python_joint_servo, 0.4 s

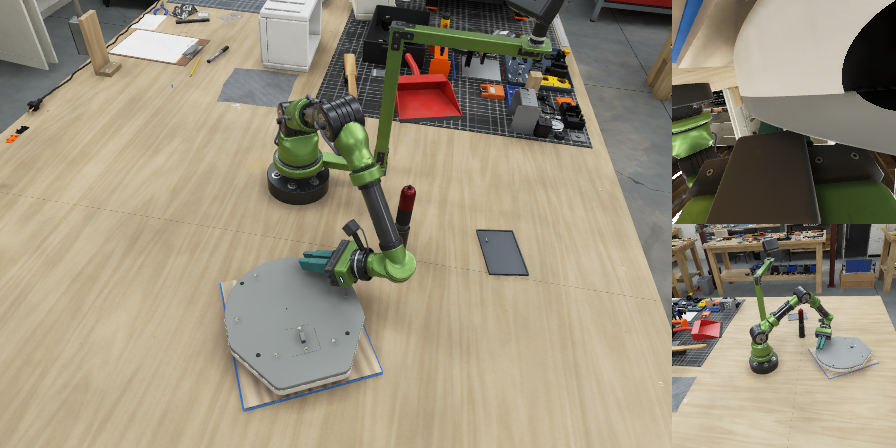R joints -30 54 12 91 -86 127 -61, 321 98 65, -21 -90 -38, 97 -22 0, 12. Camera 1027 251 896, -71 -10 -70, -18 98 5
arm.servo_j([-0.528, 0.936, 0.208, 1.582, -1.501, 2.212, -1.070])
arm.gripper.move(0.012)

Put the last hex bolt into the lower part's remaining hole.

arm.servo_j([-0.534, 0.920, 0.204, 1.588, -1.503, 2.220, -1.084])
